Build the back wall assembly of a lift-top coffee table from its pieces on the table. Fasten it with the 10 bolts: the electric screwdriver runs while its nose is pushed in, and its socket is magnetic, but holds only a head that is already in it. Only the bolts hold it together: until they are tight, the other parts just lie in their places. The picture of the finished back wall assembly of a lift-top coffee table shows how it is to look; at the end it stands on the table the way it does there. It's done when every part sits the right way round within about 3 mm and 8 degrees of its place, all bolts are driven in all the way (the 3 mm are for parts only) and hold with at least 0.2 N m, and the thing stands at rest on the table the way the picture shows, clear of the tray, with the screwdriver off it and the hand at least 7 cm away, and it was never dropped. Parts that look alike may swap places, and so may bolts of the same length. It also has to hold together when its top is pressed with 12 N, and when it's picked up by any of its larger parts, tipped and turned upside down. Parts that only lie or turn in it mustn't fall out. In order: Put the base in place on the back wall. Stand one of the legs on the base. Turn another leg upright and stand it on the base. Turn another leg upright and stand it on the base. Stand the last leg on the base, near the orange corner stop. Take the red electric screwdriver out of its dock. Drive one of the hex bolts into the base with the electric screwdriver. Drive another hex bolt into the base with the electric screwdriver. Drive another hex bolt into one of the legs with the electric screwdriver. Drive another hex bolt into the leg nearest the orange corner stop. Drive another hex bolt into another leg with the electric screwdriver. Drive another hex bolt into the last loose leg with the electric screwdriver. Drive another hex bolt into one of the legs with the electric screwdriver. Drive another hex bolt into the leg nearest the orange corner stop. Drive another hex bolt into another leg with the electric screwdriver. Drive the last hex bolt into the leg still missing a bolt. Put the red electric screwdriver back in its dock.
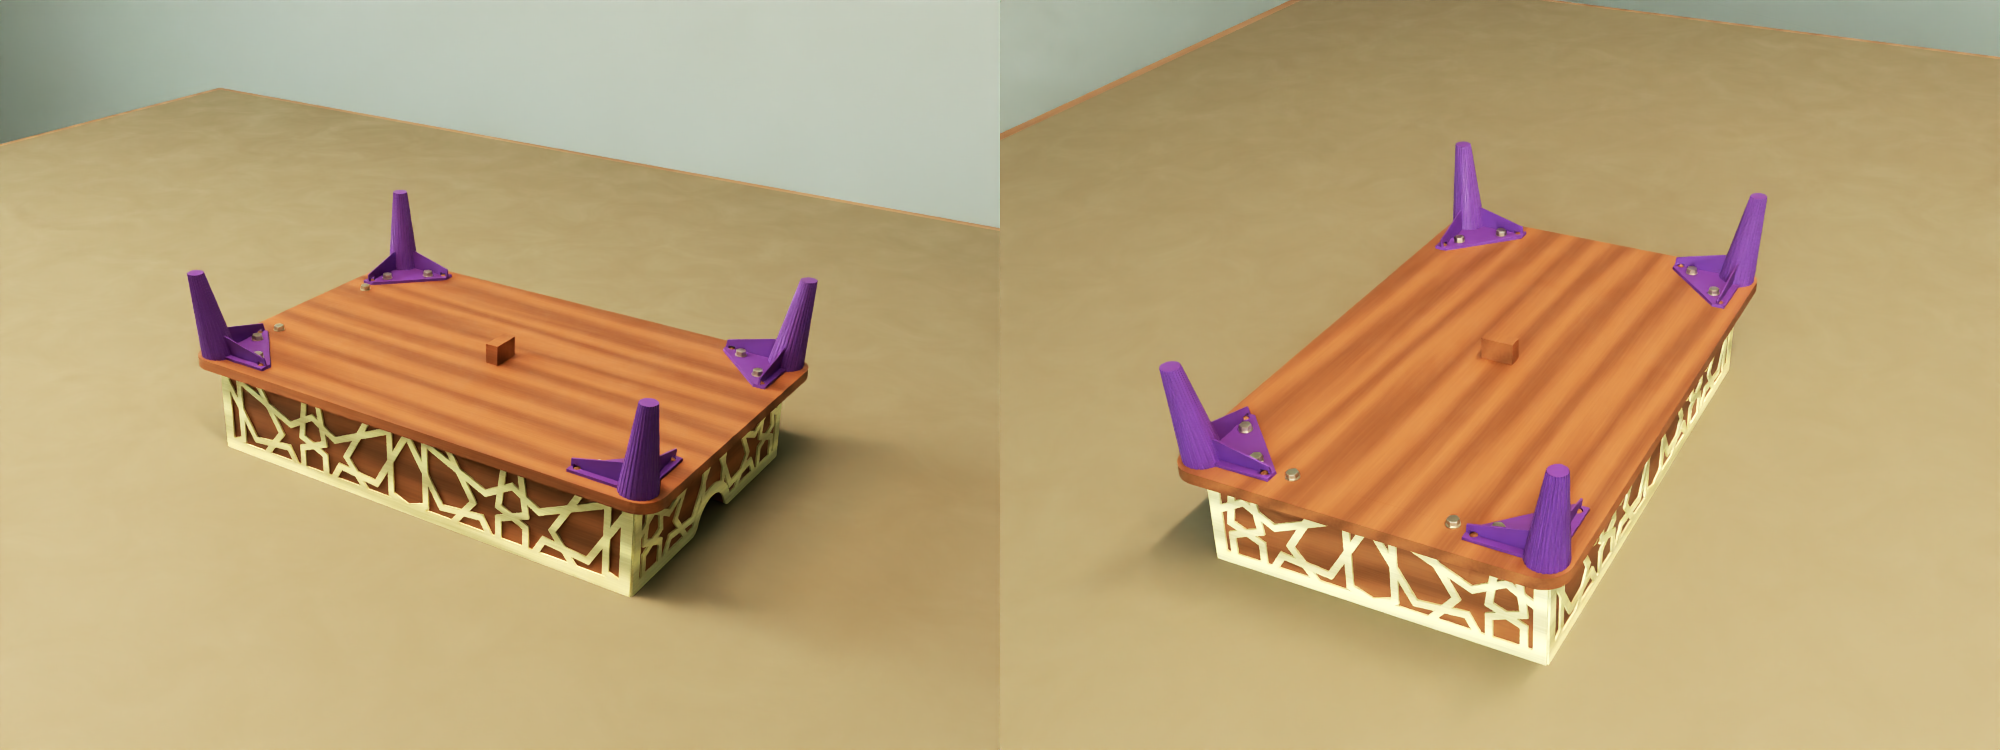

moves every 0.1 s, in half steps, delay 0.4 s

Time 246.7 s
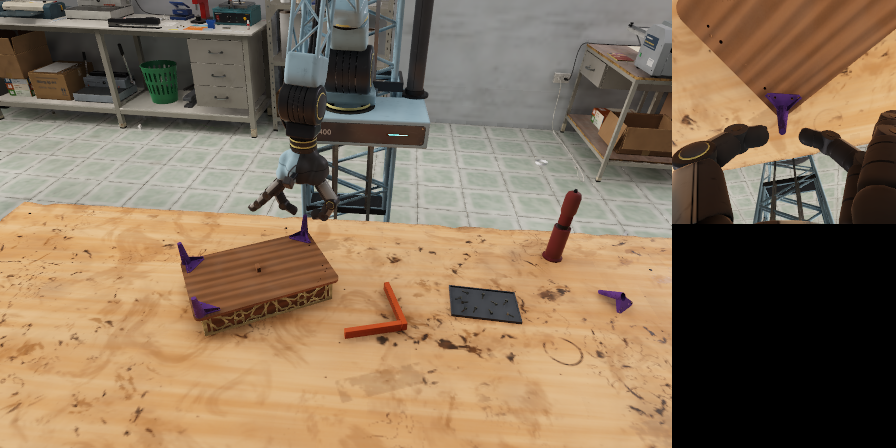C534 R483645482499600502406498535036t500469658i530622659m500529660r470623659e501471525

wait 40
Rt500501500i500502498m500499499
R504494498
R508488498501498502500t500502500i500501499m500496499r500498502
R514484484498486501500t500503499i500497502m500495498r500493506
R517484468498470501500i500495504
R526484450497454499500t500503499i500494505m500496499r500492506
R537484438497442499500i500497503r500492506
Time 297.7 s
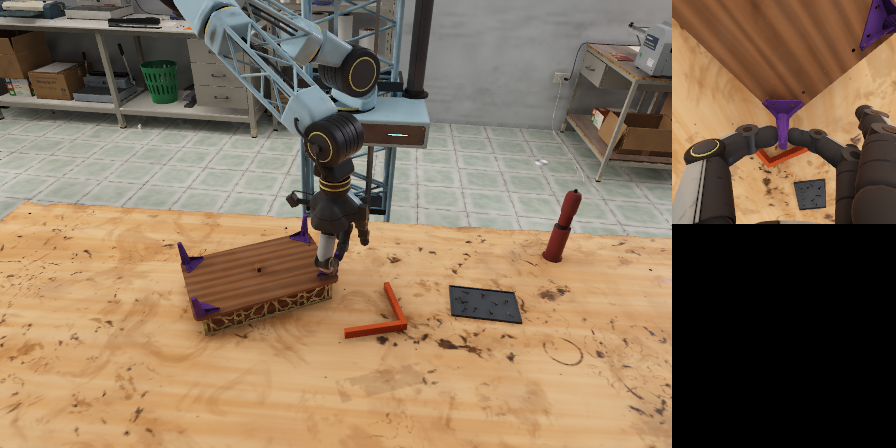C534 R502648439503600500537499593009t500482658i530601674m500514660r470599674e426523509

R500504500
R500506500
hold
R500504500
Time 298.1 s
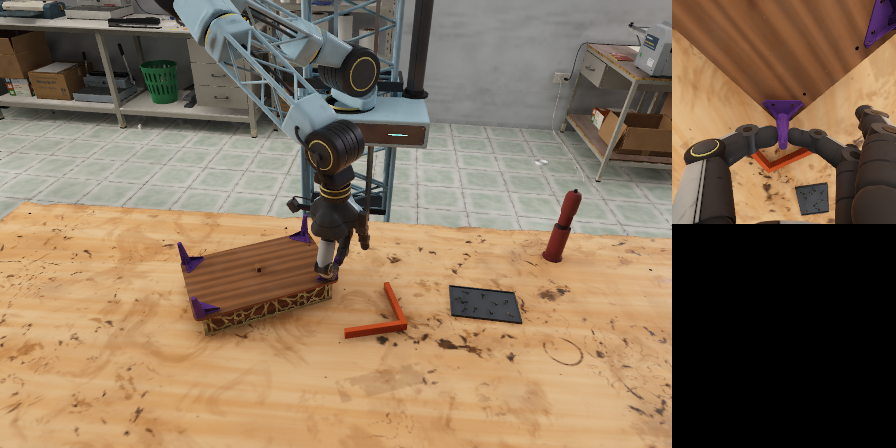C534 R502651439503600501538498592009t500482658i530601674m500514660r470599674e426526507

hold
hold
hold
hold
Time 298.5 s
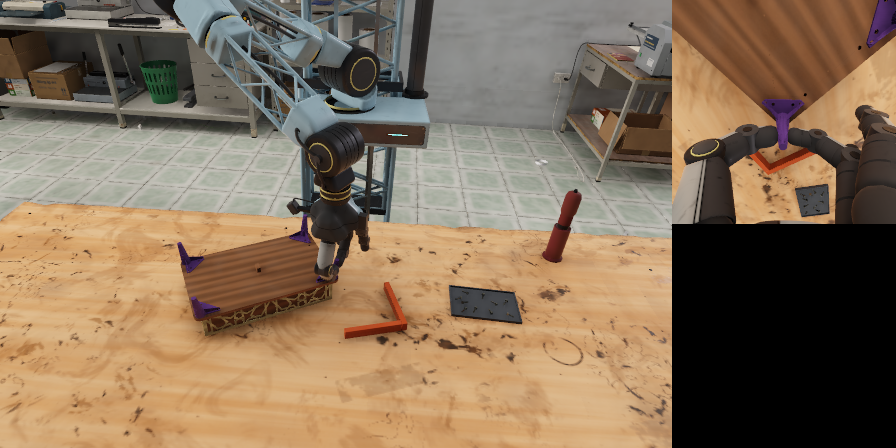C534 R502652439503600501538498592009t500482658i530601674m500514660r470599674e426526506

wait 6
Rt500502499m500496498
Rt500501500m500499500
Rt500499500m500501500
hold
Rt500498500m500502500
Rt500497500i500504498m500504500r500505498
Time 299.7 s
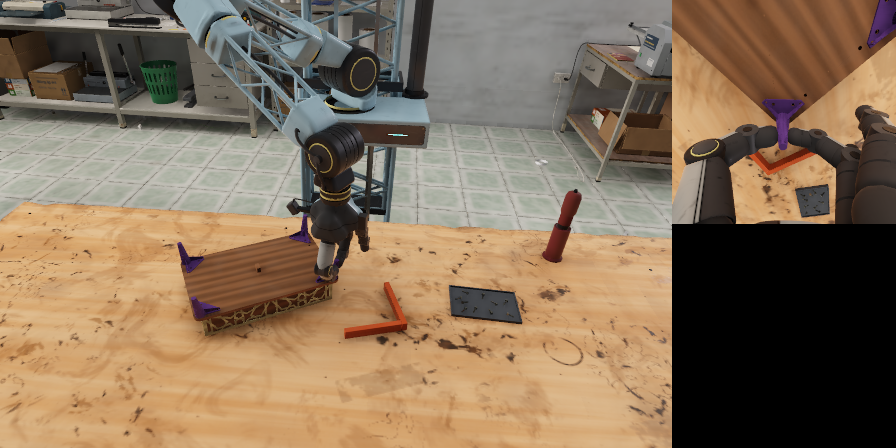C534 R502652439502600501538498592009t500481658i530601674m500514660r470599674e426526506

Rt500494500i500514492m500507500r500513493
Rt500492500i500516490m500510500r500515491
Ri500514490r500516489
Ri500509493r500513490
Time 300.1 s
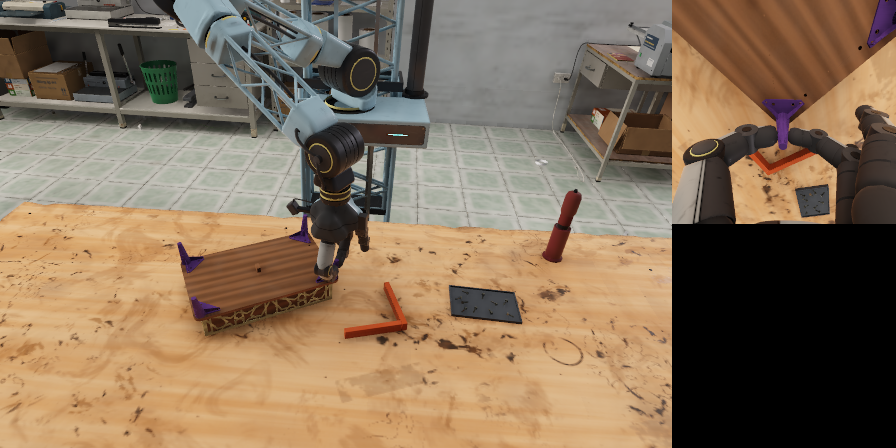C534 R502652439502600501538498592011t500480658i530601674m500515660r470600673e426526506

Ri500508493r500510492
Ri500506495m500501500
hold
R501494502t500497500i500502498m500503500
